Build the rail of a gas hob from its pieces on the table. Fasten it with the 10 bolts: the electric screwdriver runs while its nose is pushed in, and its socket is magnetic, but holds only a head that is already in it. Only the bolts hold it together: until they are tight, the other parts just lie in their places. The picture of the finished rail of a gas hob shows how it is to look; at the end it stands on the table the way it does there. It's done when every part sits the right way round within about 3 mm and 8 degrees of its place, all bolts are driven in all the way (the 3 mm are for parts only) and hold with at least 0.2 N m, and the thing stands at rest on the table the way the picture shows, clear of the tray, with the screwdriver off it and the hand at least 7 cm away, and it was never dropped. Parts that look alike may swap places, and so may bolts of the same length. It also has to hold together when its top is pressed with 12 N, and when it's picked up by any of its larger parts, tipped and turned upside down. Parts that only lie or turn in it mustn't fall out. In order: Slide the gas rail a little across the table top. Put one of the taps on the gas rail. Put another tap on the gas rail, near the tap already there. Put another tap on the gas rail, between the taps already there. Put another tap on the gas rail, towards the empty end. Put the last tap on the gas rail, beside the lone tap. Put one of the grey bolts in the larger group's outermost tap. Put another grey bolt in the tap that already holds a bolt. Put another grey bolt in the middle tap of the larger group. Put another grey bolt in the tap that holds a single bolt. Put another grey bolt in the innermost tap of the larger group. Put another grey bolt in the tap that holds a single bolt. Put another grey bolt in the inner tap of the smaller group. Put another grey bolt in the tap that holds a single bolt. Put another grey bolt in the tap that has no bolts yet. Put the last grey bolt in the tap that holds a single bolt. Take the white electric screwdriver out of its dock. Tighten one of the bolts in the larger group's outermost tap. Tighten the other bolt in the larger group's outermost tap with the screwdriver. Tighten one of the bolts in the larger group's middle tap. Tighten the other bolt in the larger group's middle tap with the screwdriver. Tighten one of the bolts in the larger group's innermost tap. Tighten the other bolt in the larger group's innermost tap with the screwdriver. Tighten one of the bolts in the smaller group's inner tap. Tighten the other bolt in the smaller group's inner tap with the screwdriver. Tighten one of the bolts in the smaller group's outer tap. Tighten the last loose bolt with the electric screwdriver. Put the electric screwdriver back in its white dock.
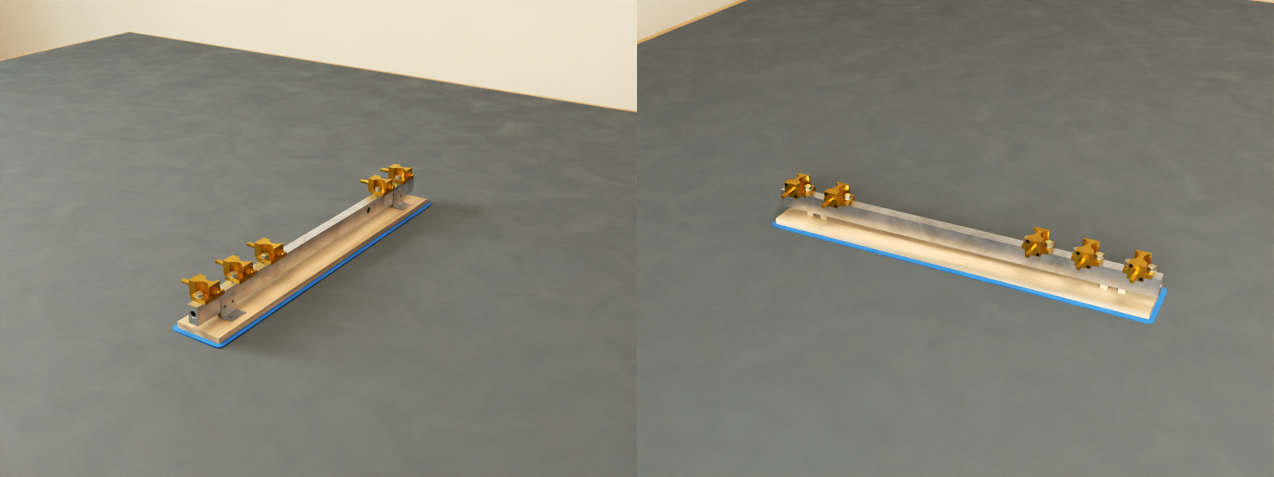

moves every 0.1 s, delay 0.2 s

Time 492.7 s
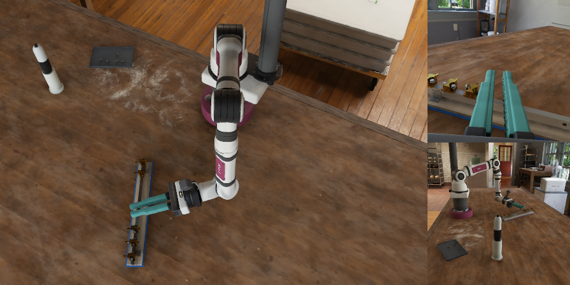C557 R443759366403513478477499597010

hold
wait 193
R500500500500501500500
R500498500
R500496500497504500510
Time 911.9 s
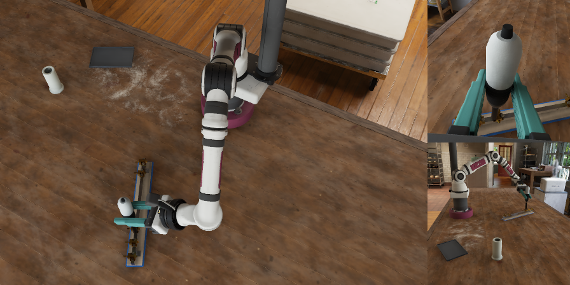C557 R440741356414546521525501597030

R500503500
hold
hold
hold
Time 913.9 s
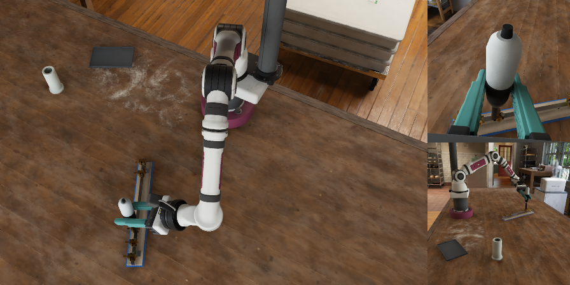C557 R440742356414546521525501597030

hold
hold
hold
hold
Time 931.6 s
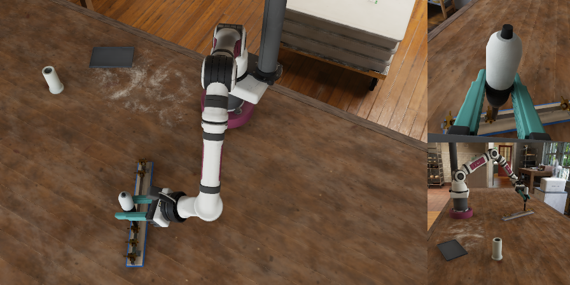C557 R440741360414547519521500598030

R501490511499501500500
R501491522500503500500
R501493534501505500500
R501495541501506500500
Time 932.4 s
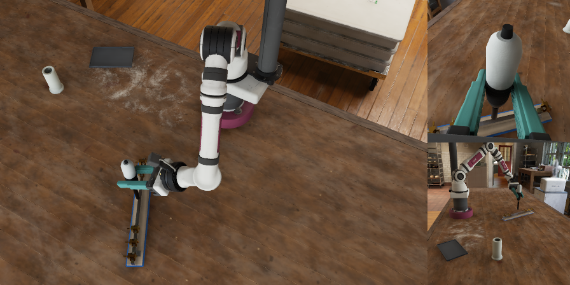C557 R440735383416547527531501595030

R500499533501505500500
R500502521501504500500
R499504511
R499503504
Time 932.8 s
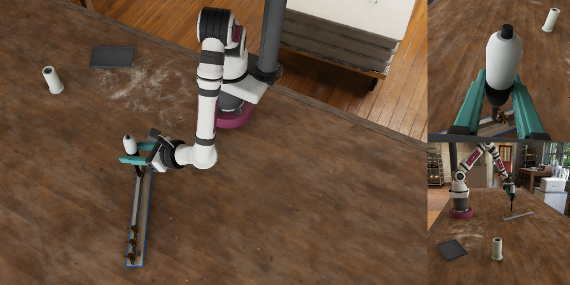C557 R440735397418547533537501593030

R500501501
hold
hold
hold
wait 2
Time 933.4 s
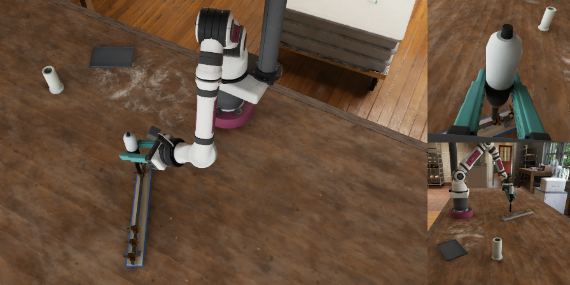C557 R440736398418547533538501593030

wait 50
R501500500
R501502500
R501504500
R502506499
R502505499
R501504499
R500503500
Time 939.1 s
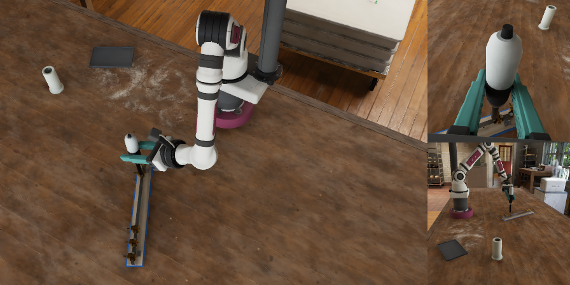C557 R440738398418547533538501593030

R500502501
R500502502
hold
R500501501
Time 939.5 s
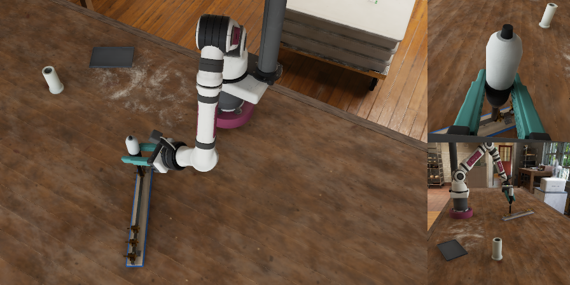C557 R441740399418547533538501593030

R500502500
R500502500
R500502500
R500503500
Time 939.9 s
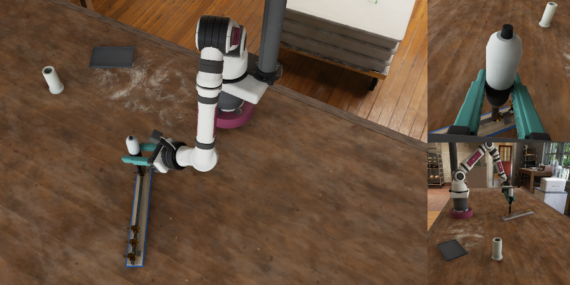C557 R440740399418547533538501592030

R500504500
hold
hold
hold
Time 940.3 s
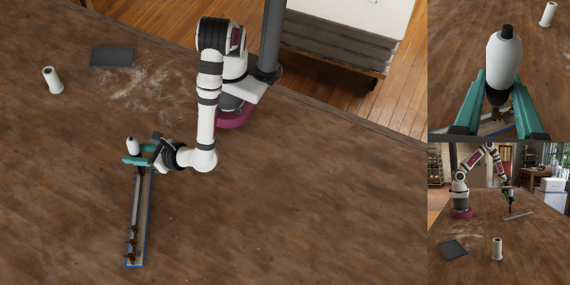C557 R441741399418547533538501592030

R500503500
hold
hold
hold
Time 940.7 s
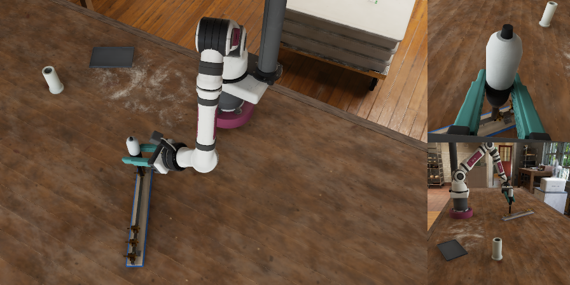C557 R441741399418547533538501592030

hold
hold
hold
hold
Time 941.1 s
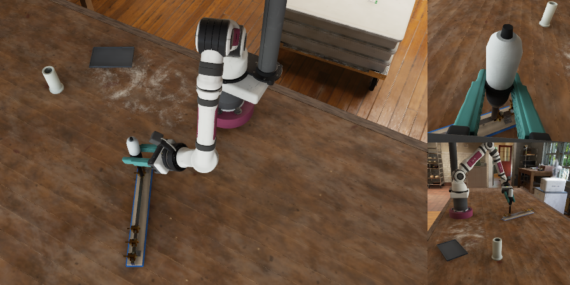C557 R441741399418547533538501592030

hold
hold
hold
hold
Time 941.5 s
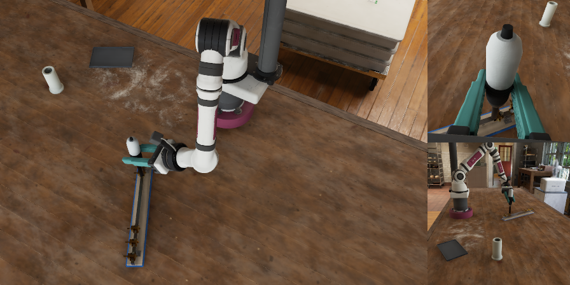C557 R441741399418547533538501592030

hold
hold
R499503501
hold
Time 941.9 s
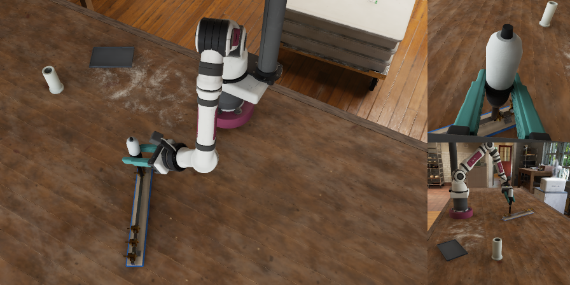C557 R441741399418547533538501593030

R500503501
R500503500
hold
R500503501
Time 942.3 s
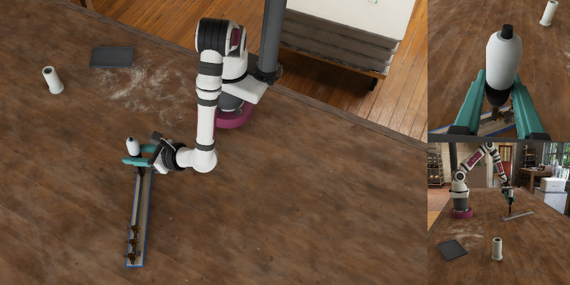C557 R441742399418547533538501593030

hold
hold
hold
hold
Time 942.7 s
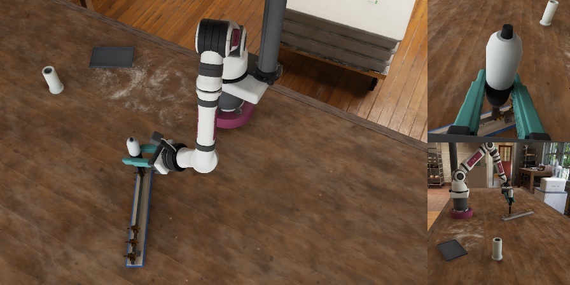C557 R441742399418547533538501593030

hold
hold
hold
hold
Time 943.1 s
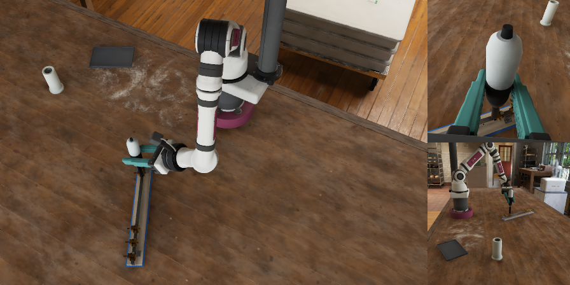C557 R440742399418547532537501593030

hold
hold
hold
hold
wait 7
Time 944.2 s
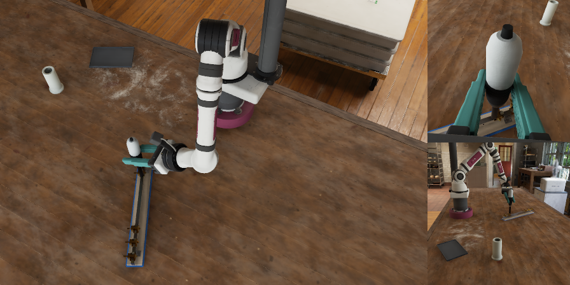C557 R441742399418547533538501593030

hold
R500501500
R500500500500498500500
R499499500500497500500
R499498500500498499500
R500497500
R500495501501499500500
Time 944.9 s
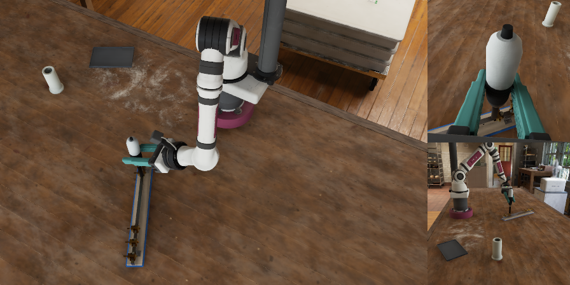C557 R440741399418548530535501594030

R500491501
R499490504500501500500
R498491508500503500500
R498493510500503500500
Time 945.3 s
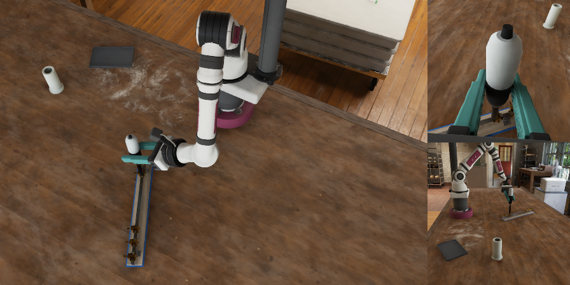C557 R440738399418548530535501594030

R499495509500502500500
R499497506500502500500
hold
hold
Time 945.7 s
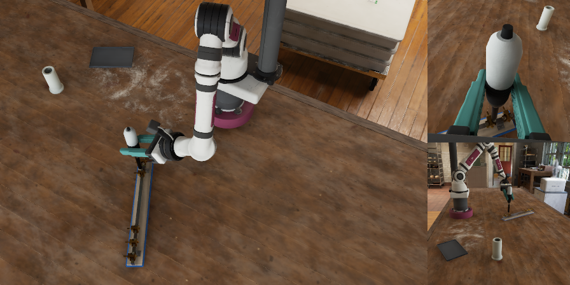C557 R439736403419548533538501592030

R500500500
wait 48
R501500500
R502502499
R503504500
R503505500
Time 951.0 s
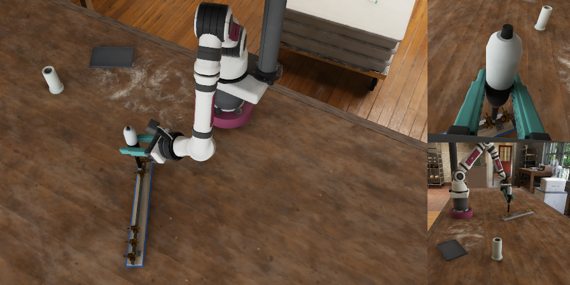C557 R440737403419548534539501592030

R502505500
R501505500
hold
R500501499
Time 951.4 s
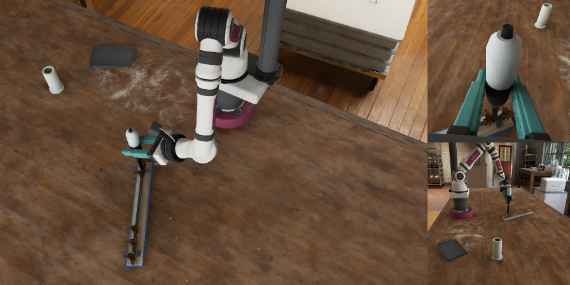C557 R440739403419548534539501592030

R500501498
hold
R500501499
R500502500
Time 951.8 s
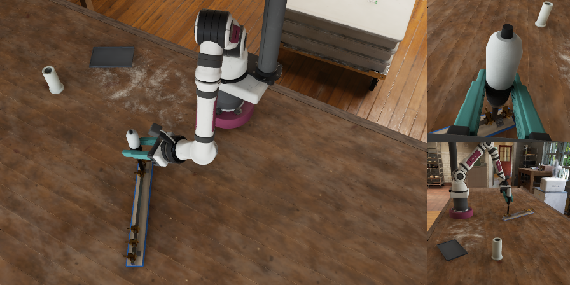C557 R440740403419548534539501592030

R500502500
R500503500
hold
R500503500
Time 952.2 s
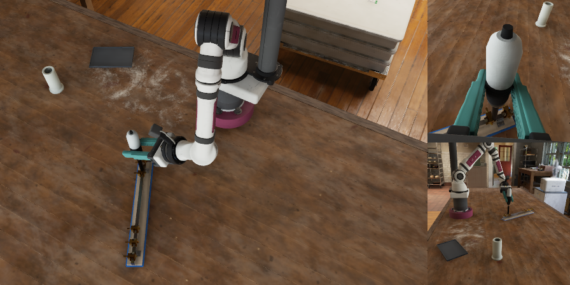C557 R440740403419548534539501592030

R500503501
R500503501
R499503500
hold
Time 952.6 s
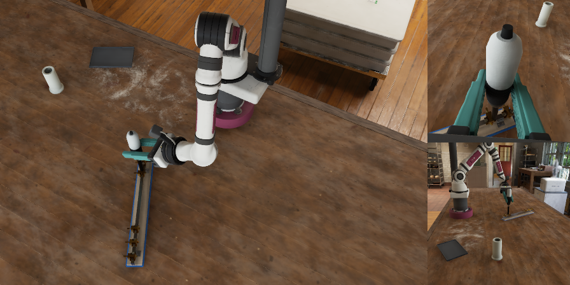C557 R440741403419548534539501592030

R500502500
R500503500
hold
hold
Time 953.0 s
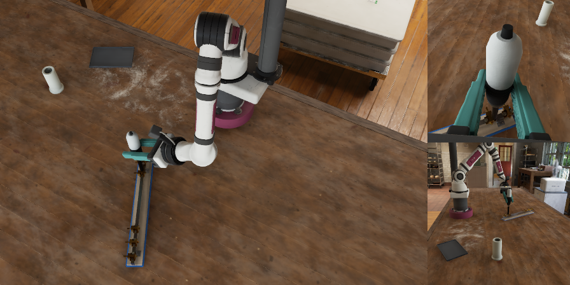C557 R440741403419548534539500592030

R500503500
hold
hold
hold
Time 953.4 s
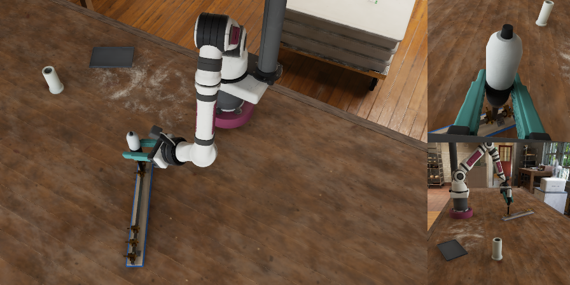C557 R440741403419548534539500592030

hold
hold
hold
hold
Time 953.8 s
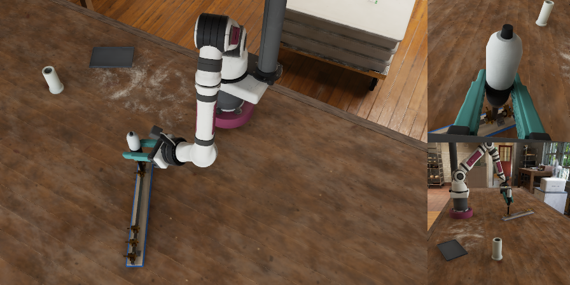C557 R440742403419548534539500592030

hold
hold
R500503500
hold
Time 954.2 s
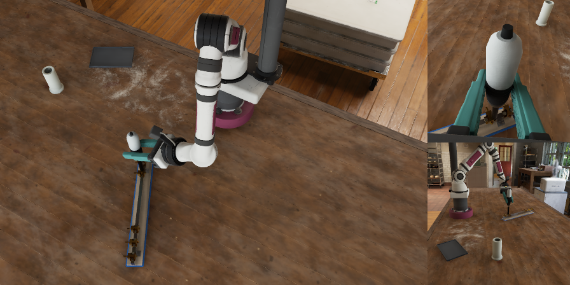C557 R440742403419548534539500592030

R500503500
R499503500
R499503500
R500503500
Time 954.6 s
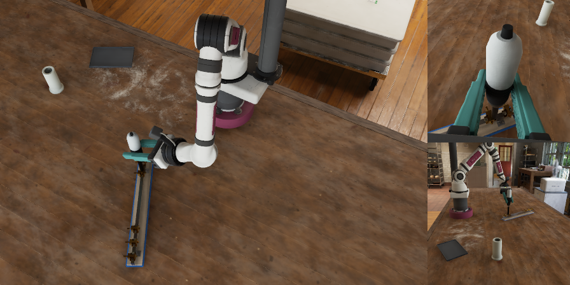C557 R440742403419548534539500592030

R500503500
R500503500
hold
hold
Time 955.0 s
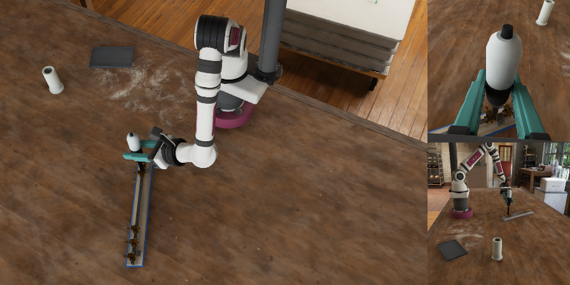C557 R440742403419548534539500592030

hold
hold
hold
hold
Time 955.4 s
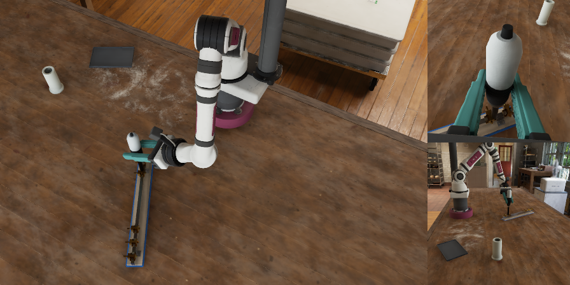C557 R440742403419548534539500592030

hold
hold
hold
hold
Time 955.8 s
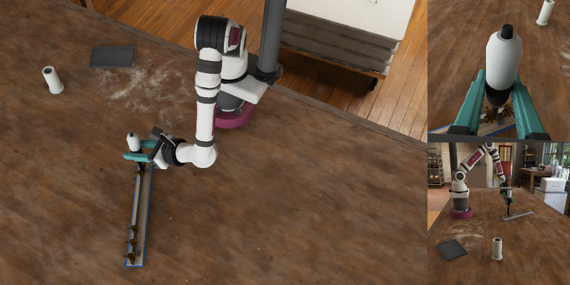C557 R440742403419548534539500592030

hold
hold
hold
hold
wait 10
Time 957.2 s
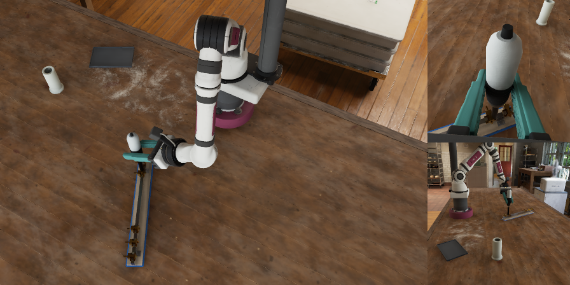C557 R440742403419548534539500592030

hold
hold
hold
hold
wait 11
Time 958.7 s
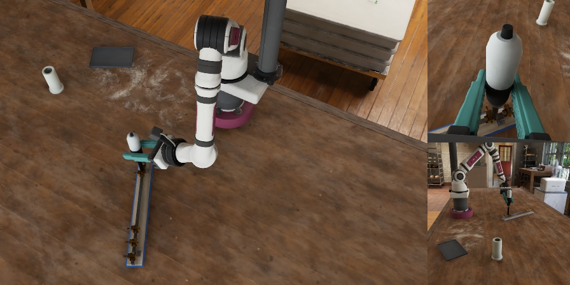C557 R440742403419548534539500592030

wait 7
R500502500500499500500
R500501499
R500499499500498500500
R499498499499497500500
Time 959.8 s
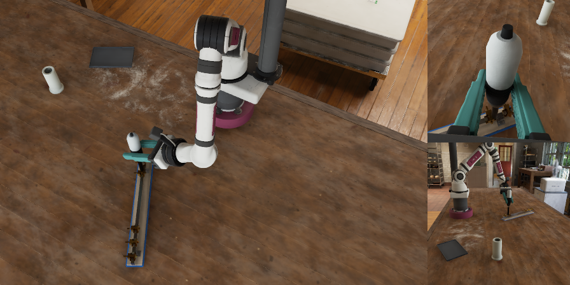C557 R440742403418547533538500593030

R499498499
R500497499500499500500
R500495499499499500500
R500492500
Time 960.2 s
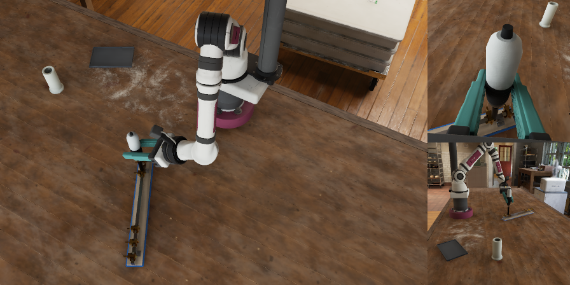C557 R440741402418548531535500594030

R500491503499502500500
R500490507500505500500
R500491511500508500500
R500494514500511500500
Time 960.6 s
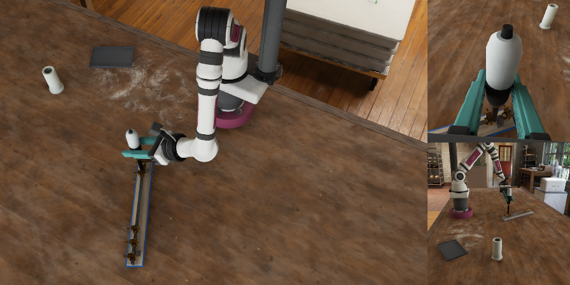C557 R440738403418548532536501593030

R499497513501510500500
R499499508501507501500
R500499504
R500499501500501500500
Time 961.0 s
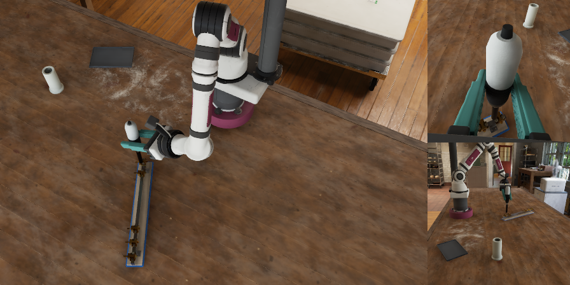C557 R440736408423548543549500587030

hold
hold
hold
hold
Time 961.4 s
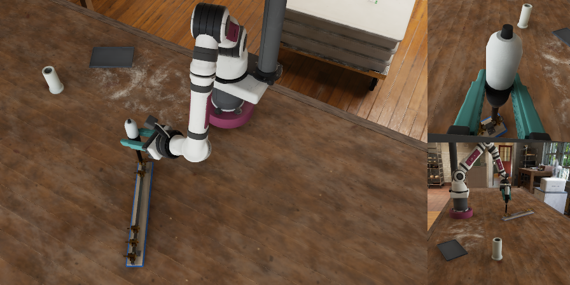C557 R440736409424548544551500586030

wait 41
R501501500
R501502500
R502503499
R503505497
R502506498
R501505500
